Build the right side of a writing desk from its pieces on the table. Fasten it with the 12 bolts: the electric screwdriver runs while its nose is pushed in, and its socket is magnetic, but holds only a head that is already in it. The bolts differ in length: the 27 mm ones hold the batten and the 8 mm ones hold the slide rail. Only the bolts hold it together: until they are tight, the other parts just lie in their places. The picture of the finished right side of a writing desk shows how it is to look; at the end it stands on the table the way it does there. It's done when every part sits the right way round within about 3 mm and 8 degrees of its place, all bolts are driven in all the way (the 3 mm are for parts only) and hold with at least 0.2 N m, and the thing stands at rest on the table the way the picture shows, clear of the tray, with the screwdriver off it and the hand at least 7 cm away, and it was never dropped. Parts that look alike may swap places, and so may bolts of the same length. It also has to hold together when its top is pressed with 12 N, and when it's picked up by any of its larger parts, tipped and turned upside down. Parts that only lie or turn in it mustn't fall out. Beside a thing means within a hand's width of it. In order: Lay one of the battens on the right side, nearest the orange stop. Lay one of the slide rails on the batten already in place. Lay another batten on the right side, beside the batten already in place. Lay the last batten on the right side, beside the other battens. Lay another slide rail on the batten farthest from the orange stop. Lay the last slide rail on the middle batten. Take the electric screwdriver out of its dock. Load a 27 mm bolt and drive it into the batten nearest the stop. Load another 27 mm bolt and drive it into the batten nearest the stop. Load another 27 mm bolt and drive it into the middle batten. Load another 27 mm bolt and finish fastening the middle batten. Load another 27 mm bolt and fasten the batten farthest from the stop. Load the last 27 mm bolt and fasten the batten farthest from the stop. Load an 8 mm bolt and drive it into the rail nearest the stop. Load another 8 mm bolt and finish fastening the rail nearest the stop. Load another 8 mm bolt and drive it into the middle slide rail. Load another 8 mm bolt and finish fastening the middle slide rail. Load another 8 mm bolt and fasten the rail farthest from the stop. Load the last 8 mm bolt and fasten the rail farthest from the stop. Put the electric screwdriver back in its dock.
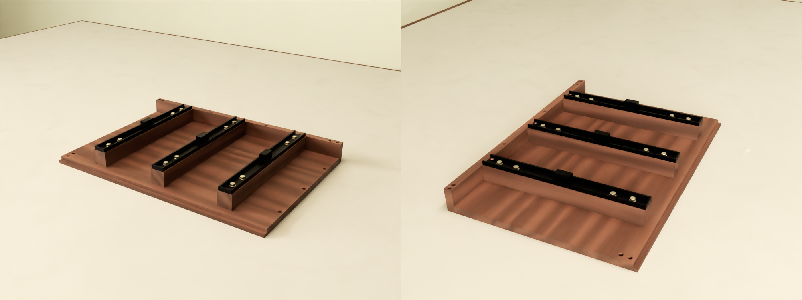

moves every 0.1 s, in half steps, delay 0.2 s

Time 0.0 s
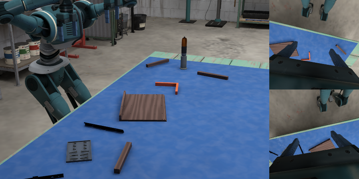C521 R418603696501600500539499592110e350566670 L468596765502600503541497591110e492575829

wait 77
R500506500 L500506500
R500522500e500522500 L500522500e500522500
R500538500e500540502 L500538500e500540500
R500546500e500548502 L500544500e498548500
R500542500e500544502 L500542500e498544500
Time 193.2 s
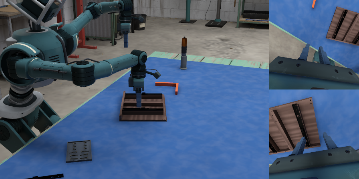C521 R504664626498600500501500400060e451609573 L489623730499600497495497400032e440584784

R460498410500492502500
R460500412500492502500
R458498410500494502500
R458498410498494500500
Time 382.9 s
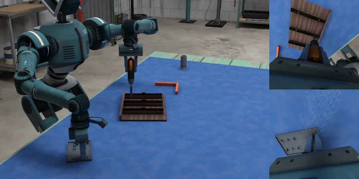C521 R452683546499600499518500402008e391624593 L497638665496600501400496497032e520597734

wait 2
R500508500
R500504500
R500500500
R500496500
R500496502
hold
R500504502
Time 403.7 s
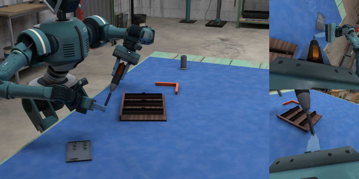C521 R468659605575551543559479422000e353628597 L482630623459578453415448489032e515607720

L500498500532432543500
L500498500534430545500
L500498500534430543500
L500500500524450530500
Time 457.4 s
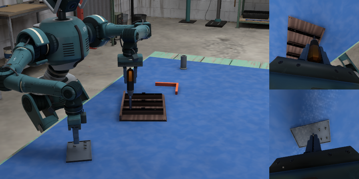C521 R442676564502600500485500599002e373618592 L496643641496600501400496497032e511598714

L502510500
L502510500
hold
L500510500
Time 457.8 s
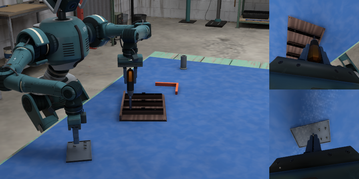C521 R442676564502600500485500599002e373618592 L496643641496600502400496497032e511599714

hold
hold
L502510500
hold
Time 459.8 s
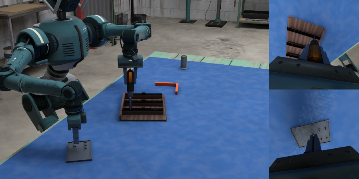C521 R442676564502600500485500599002e373618592 L496644641496600502400496497032e511599714

hold
L500512502
hold
hold
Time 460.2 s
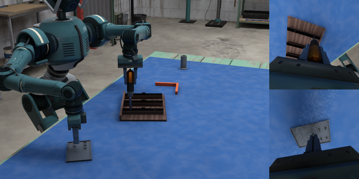C521 R442676564502600500485500599002e373618592 L496644641496600502400496497032e511599714

hold
hold
hold
L502512500
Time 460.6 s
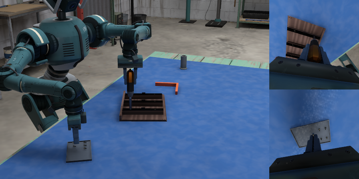C521 R442676564502600500485500599002e373618592 L496645642496600501400496497032e511599714

hold
hold
hold
hold
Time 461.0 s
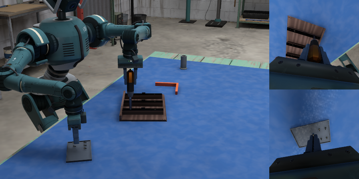C521 R442676564502600500485500599002e373618592 L496645642496600501400496497032e511599714

hold
hold
hold
hold
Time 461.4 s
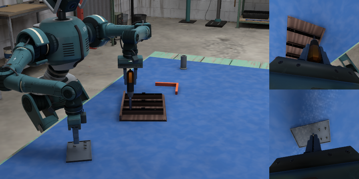C521 R442676564502600500485500599002e373618592 L496645642495600501400495497032e511599714

hold
hold
hold
hold
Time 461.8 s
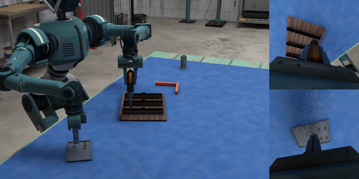C521 R442676564502600500485500599002e373618592 L496645642495600501400495497032e511599714

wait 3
R502500502502496500500
R505500505501486496500 L500508500
R508498511501468492500 L504504499500500502500
R512494520502448487500 L510502498501500506500
R517492527501432484500 L518502499500500514500
R518492531499420482500 L528504497500500522500
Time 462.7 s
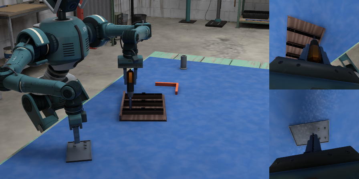C521 R443676565505600501472500596002e372618592 L496644641495600502400495497032e511599714

R520490533499416480500 L534508498501500530500
R520488531496416478500 L538510497502500532500
R520488533492414475500 L534510498501500528500
R520490535489414473500 L526508499499500520500
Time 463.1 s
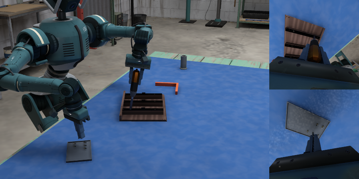C521 R447674571517598507425508565002e368619592 L502645641478597503403478497032e512602714

R518490533487416472500 L518502501500500512500
R520488533483416471500 L514490500
R520488533481418471500 L508478499498500500500
R518488535478420469500 L501466496496496501500
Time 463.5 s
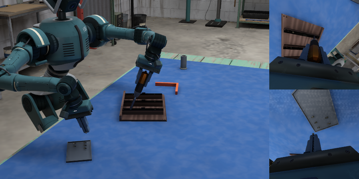C521 R451671578530594515404529505002e364620593 L508646641460592503408460496032e510605712

R520488535476420466500 L490462488492486503500
R518488533471422464500e484498503 L466458480485474509500
R518488533469424465500 L444456471480464512500
R520486533467426463500 L429456464476456514500
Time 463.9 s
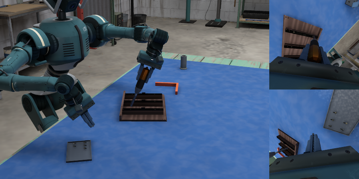C521 R456668586541589521430545444002e360621594 L508640640460591498409460493032e511603713

R518488533465428461500 L422458461474452517500
R518488531463430460500 L429464464476456516500
R518488533458432459500 L442472470480466514500
R518488531456434457500 L462484478487478508500
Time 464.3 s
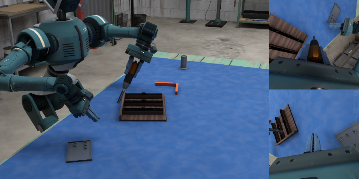C521 R461665593552581525486538408002e357621594 L493631632456585469419448473032e516605721

R518488531458438459500 L477496486493488505500
R515486530463448464500 L490502492
R515486526469458471500
R511486518478472481500 L498500500
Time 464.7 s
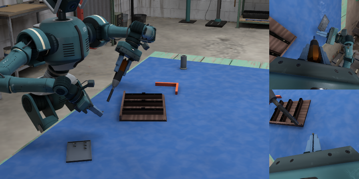C521 R465662600563572530540502408002e355623595 L484628628458577453429440464032e517606723

R506488513490486490500
R503492508
hold
hold
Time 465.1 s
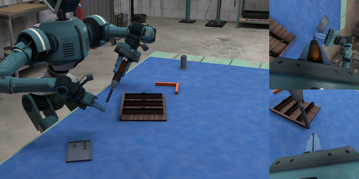C521 R468659605567566532558480421002e355624596 L483628627458577453429439464032e517606723

hold
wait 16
L500498498495504497500
L501500492487522486500
L500502488479540475500
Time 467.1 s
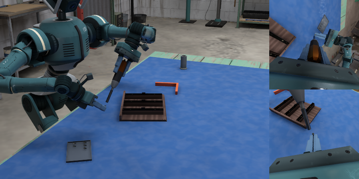C521 R468659605567566533558480421002e355624596 L483628627458577453429439464032e517606723

R500500500500498500500 L498504488474552468500
L498504490471556464500
R500498500 L499506494474552468500
R500498500 L495504497479542475500
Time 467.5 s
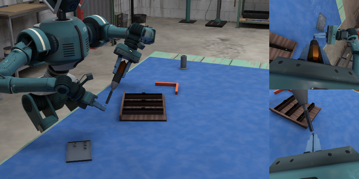C521 R468659605567566533559480422002e355624596 L483629625458578453414450494032e516607721

L495502497490522488500
L495498497500502498500
L495498497506486509500
L498498498513470518500
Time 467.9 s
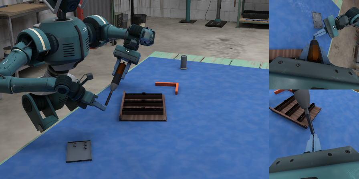C521 R468659605567566533559480422002e355624596 L483630623459579454409468527032e515609720

L498496498522454531500
L498496498527442538500
L500498500529436540500
L500498502530434542500
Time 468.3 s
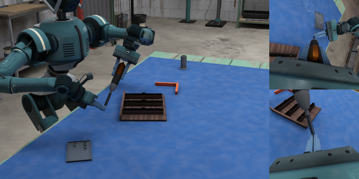C521 R468659605567566533559480422001e355624596 L482630623459578454411455503032e515608719

L502500502530432544500
L502500500532430545500
L500498498534428545500
L500498498529438538500
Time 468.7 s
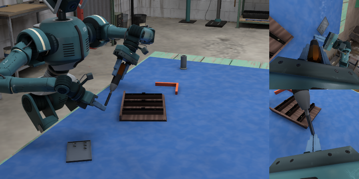C521 R468659605567566533559480422001e355624596 L482631624458577451441436451032e516607720

L500498500516466522500
hold
hold
hold
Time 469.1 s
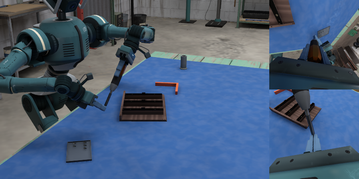C521 R468659605567566533559480422001e355624596 L481631624459576450485440421032e516606721

hold
L500498500495508495500
L500500500482534477500
L500500500469560461500
L500498500463574454500
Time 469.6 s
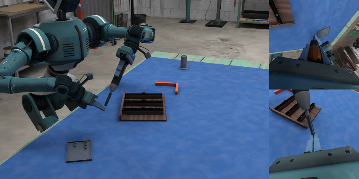C521 R468659605567566533559480422001e355624596 L481631624459576450483440422032e516606721

L498498500461578452500
L498498498461576452500
L500498498461578452500
L500498500463576454500
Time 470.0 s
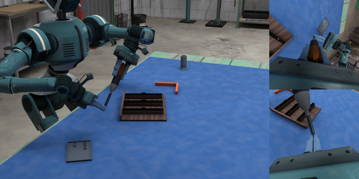C521 R468659605567566533559480422002e355624596 L482631623458577452431439462032e515607720

L500500500469562463500
L500500500485524486500
L500500500501494504500
L500498500503490506500
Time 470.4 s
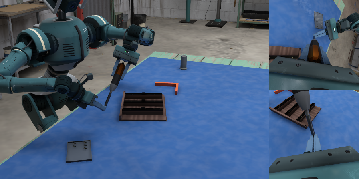C521 R468659605567566533559480422002e355624596 L482630623459579454409465521032e515609719

hold
hold
hold
hold
